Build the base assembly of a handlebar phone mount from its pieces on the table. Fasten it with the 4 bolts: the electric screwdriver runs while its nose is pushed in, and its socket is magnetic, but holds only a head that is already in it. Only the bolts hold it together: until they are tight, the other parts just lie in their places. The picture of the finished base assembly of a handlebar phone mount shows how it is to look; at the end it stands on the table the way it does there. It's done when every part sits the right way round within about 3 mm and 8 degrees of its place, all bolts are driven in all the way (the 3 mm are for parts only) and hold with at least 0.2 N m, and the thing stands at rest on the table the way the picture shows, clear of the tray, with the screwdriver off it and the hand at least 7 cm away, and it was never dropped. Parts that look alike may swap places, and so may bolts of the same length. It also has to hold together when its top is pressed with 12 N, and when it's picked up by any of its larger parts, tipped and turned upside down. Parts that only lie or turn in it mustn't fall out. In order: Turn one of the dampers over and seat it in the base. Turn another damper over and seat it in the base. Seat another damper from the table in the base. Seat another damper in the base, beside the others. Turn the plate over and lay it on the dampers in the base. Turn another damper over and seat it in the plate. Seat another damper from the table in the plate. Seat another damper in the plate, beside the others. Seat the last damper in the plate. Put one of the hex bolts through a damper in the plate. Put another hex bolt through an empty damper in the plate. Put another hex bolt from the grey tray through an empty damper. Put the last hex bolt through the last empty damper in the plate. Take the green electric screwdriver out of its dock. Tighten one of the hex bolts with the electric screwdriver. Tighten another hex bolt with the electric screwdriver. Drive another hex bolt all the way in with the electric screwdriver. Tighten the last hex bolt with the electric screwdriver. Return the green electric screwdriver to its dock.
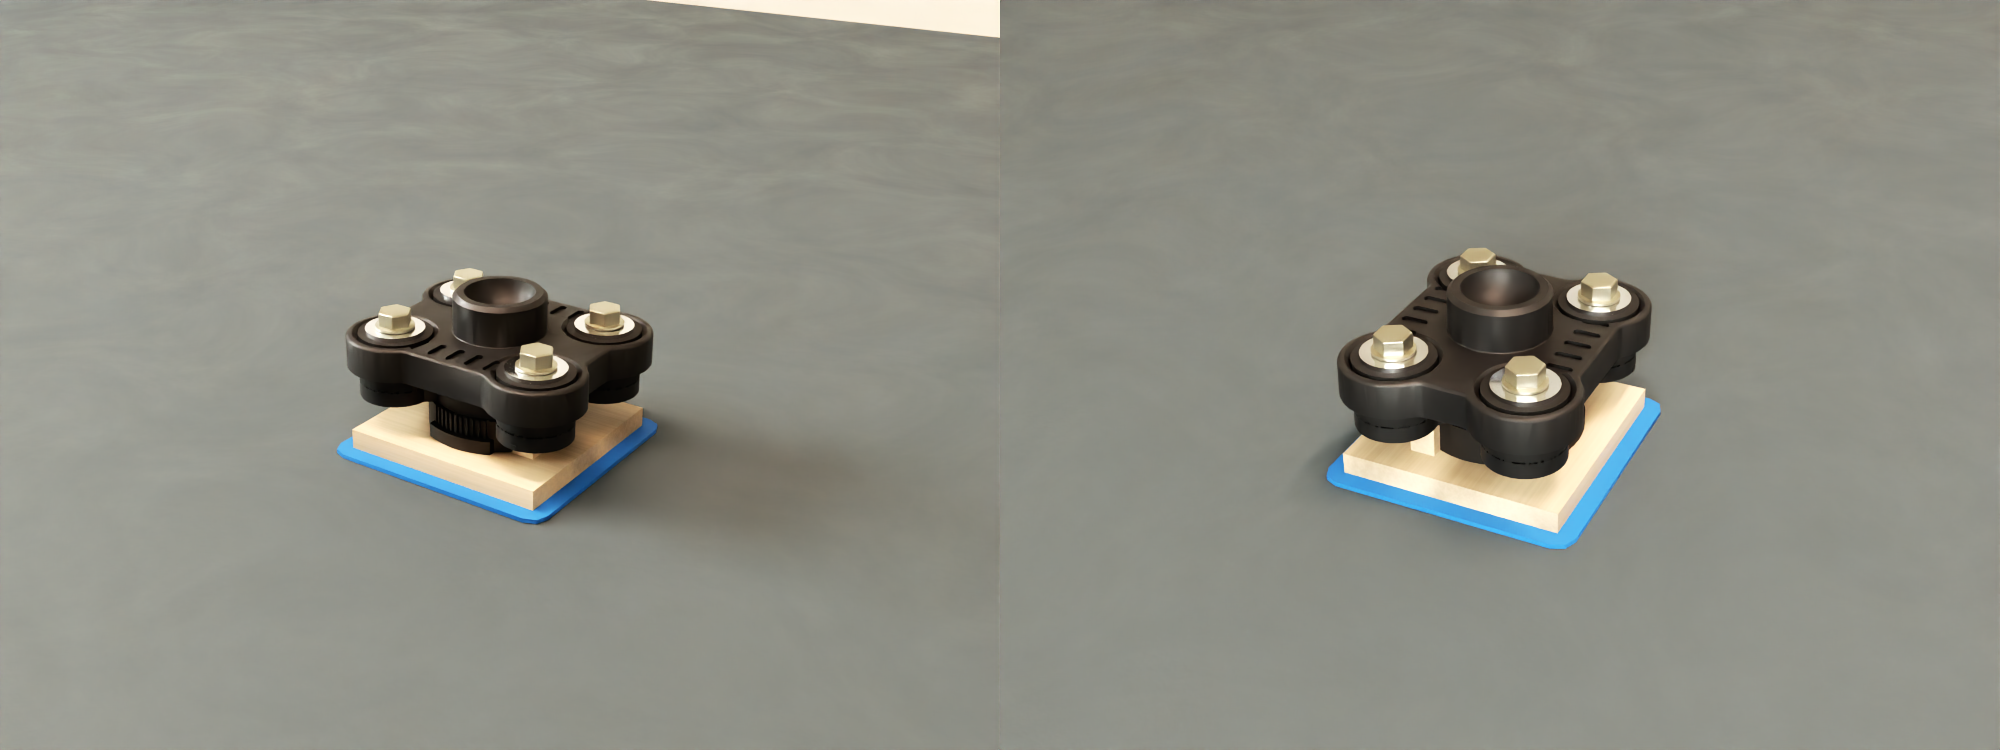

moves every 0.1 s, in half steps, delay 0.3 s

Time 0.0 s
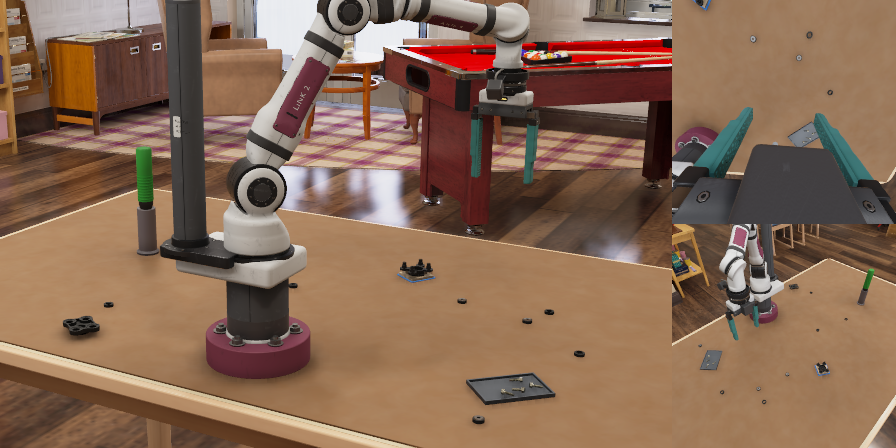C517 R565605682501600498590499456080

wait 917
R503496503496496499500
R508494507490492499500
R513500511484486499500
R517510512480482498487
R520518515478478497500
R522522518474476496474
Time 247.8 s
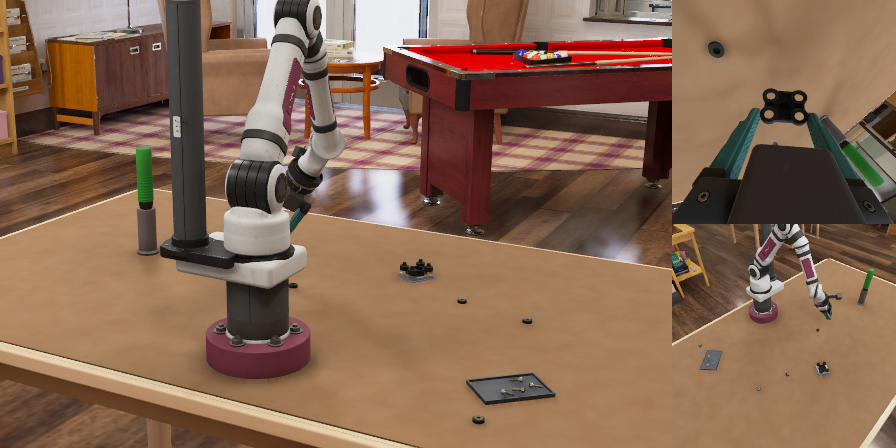C517 R466653747447578533415453475061

R555504531533484494500
R554506528533484496500
R554510528533484496500
R554512528533484496500
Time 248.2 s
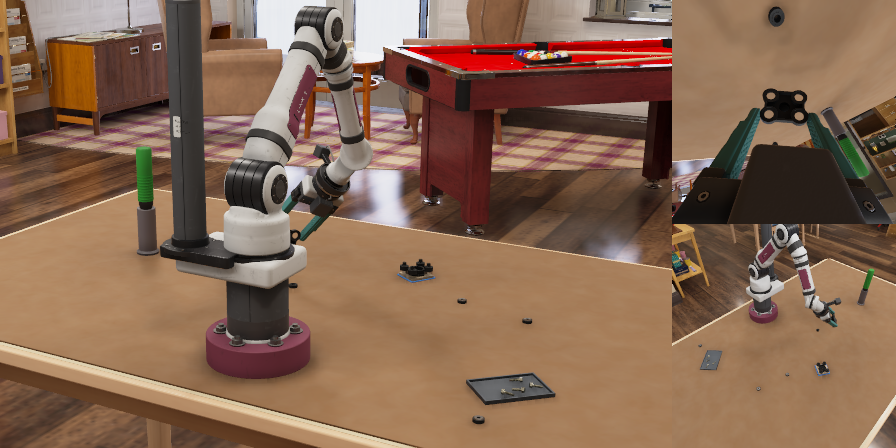C517 R478654754444570544419464454061

R554514528533484496500
R555514524533484496500
R552518521531486495500
R546520519528488497500
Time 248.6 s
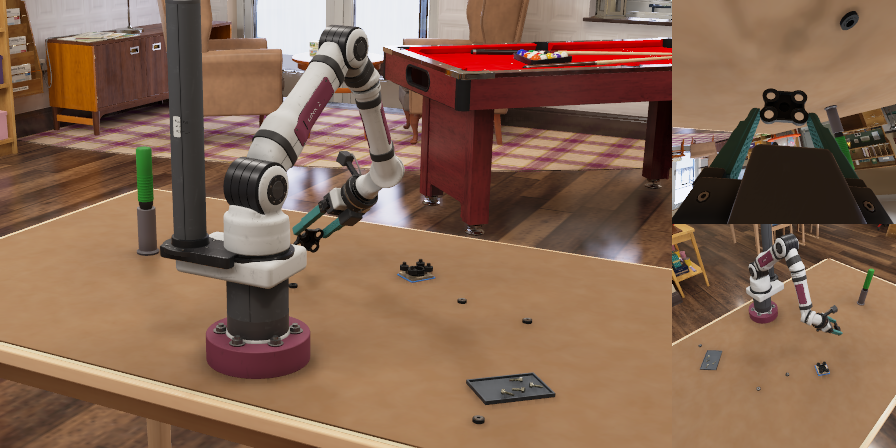C517 R488656760440561552424477439061

R539524515524488497500
R532528511520490498500
R523528507513494498500
R511524504507498498500
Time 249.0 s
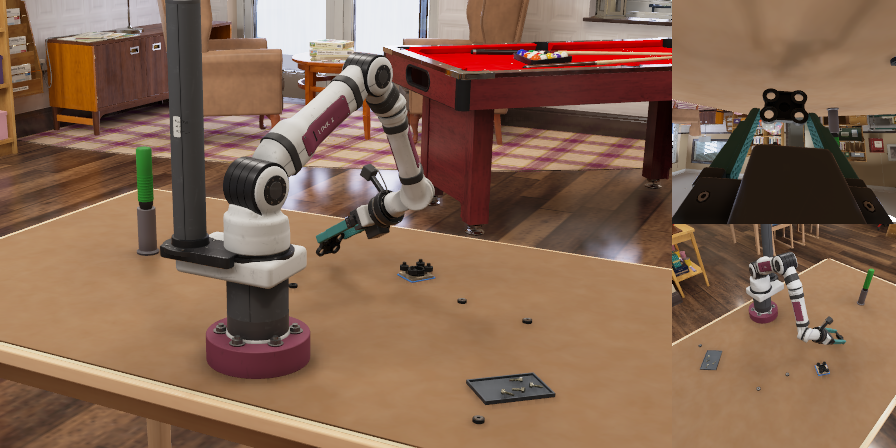C517 R499660765435550557431493428061

R504516501
R502508501
hold
hold
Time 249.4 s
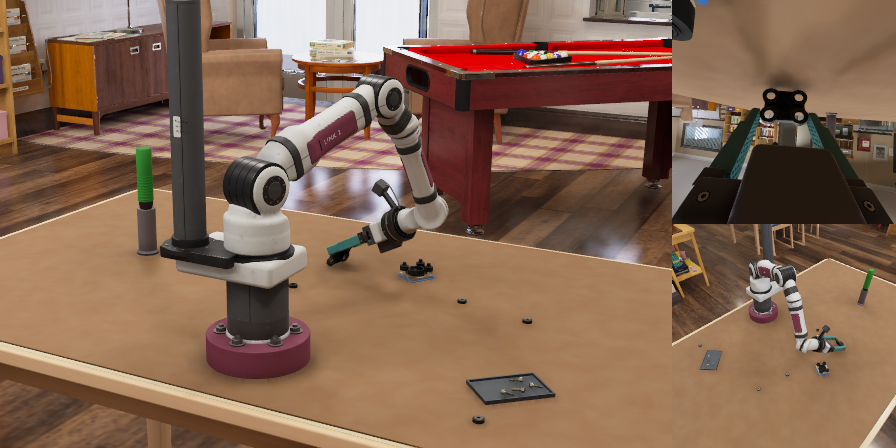C517 R503665766433546558435500424061

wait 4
R501500498
R504500493
R512502489499500497500
R514506488492500491500
R516508489485500482500
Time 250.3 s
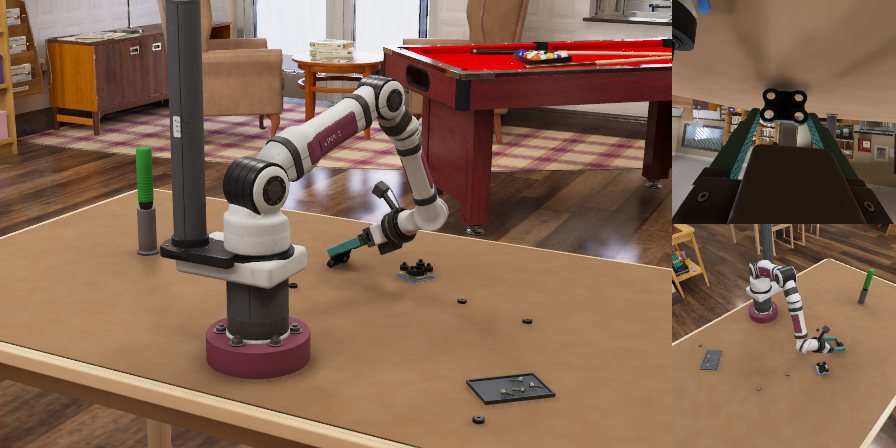C517 R503665766433546558434500424061

R511508491483500480500
R509508492485500482500
R506508494484500484500
R504508493485500482500
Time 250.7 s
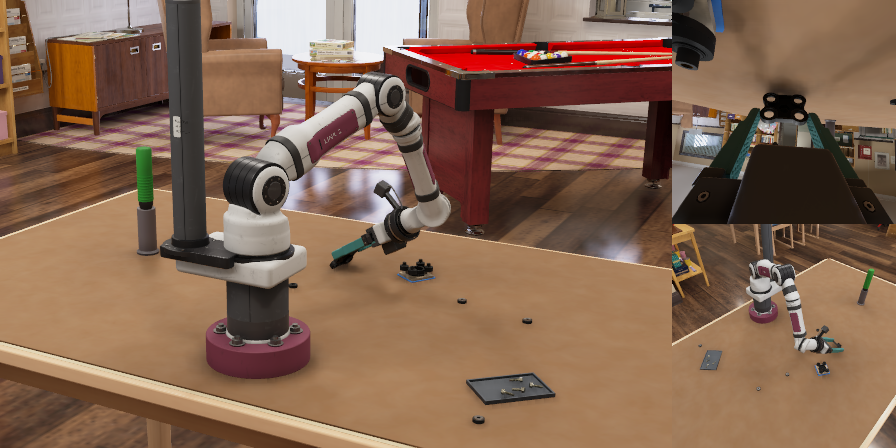C517 R506666764436553556434501424062

R504508495485500482500
R503508497484500484500
R503510497484500484500
R504510495485500482500
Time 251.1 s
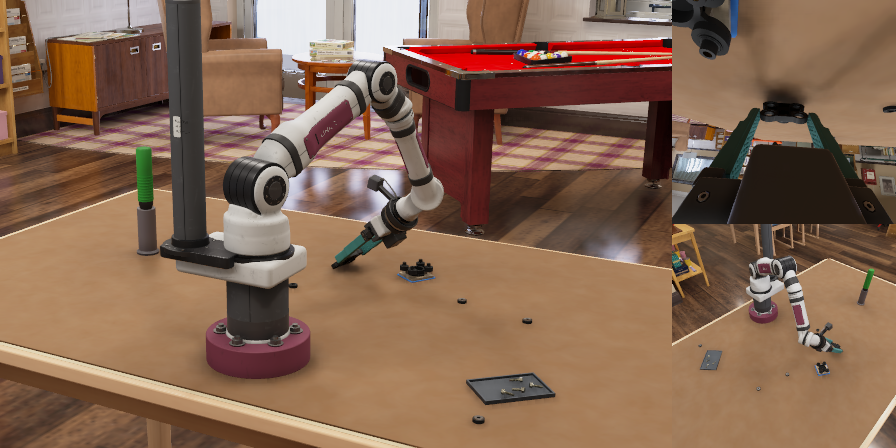C517 R507668762445568548434501425062

R503510497485500482500
R503510497485500482500
R503510499486500485500
R503510499486500485500
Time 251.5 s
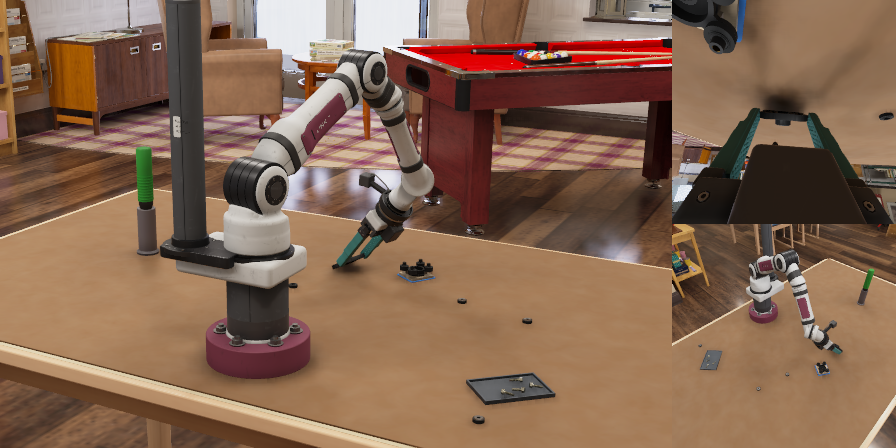C517 R508669761454579540434500425062

R501508498485500482500
R500508500485500482500
R500508500486500485500
R500508500486500485500
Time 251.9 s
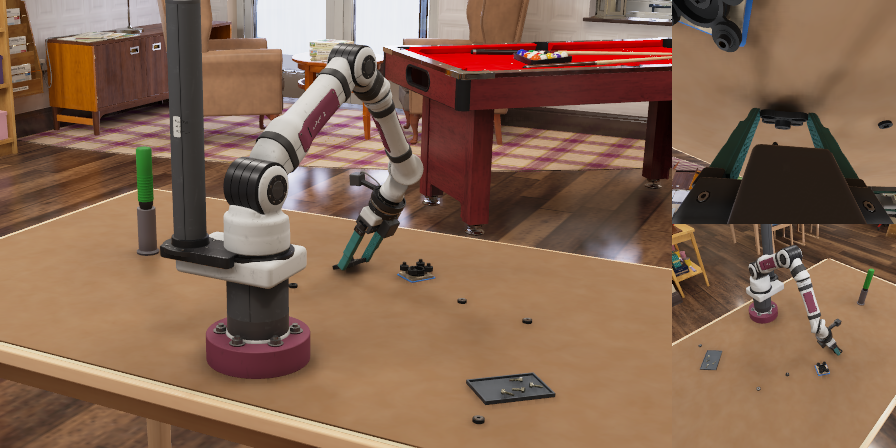C517 R509671761462587532434499425062

R501506498484500484500
R501506498484500484500
R501506498486500485500
R501506498486500485500
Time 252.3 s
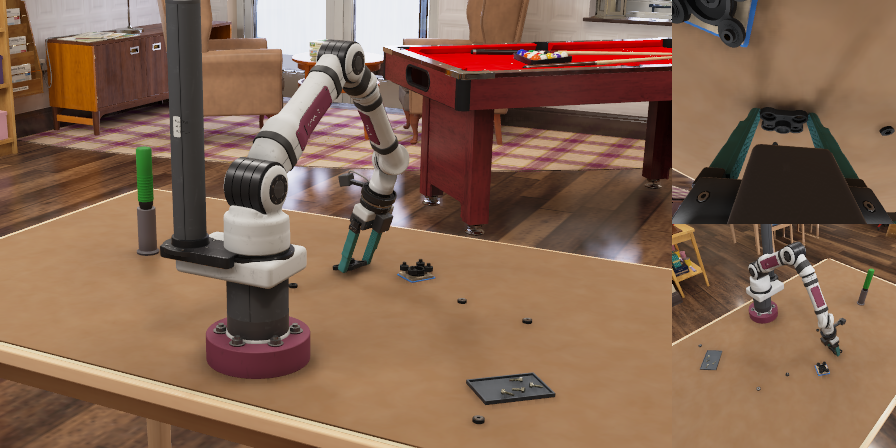C517 R509672761474594522434499425062

R500506500485500482500
R500504500485500482500
R500502500486500485500
R500502500486500485500
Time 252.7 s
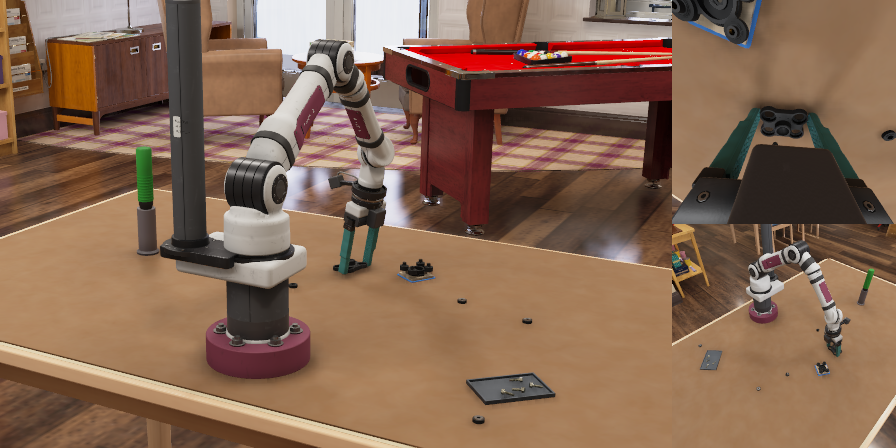C517 R510673760487599510434499425062

hold
hold
hold
hold
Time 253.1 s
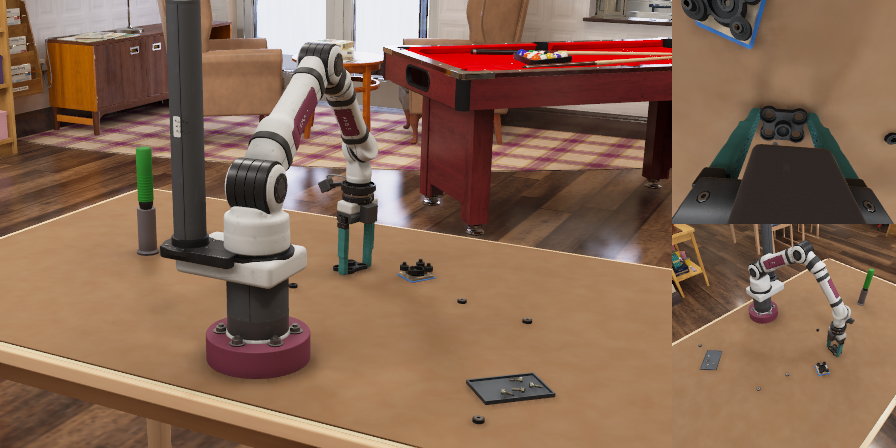C517 R509673760497600501434499425061

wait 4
R500502500500500500514
R500502500500500500509
hold
R500500500
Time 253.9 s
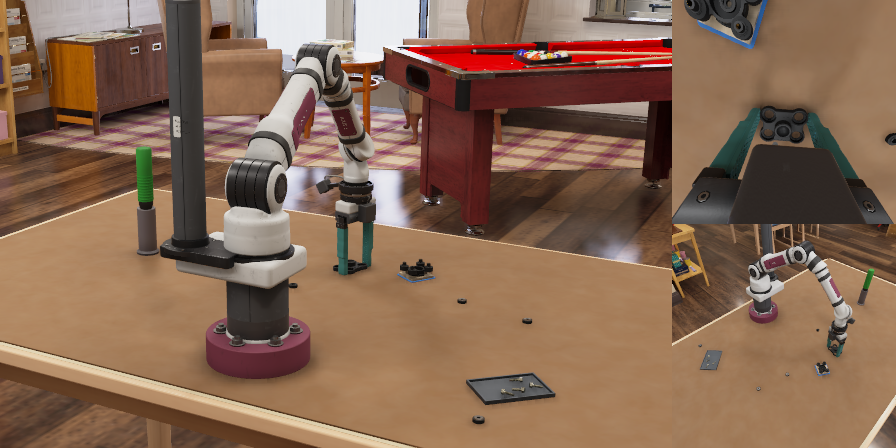C517 R509673760498600500434499425061

hold
hold
hold
hold
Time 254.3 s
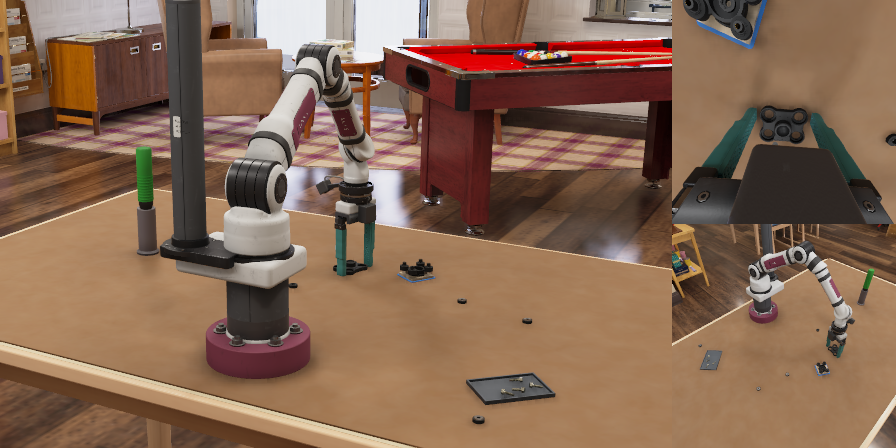C517 R509673760498600500434499425070

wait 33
R500498500
R498486499
R496472499500498500500
R492468504500494500500
R487472513498488499464
R487486513498488499500
R491502508499490502500
